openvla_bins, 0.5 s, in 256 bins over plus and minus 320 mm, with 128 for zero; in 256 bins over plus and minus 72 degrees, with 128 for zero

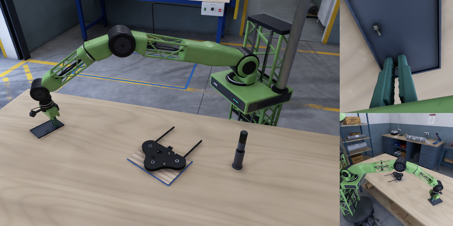R -618 72 1477, 6 77 63, -74 -40 54, 9. Base. Camera 923, 0 -81 -59

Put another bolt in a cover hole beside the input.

128 124 125 128 128 128 0 128 128 128
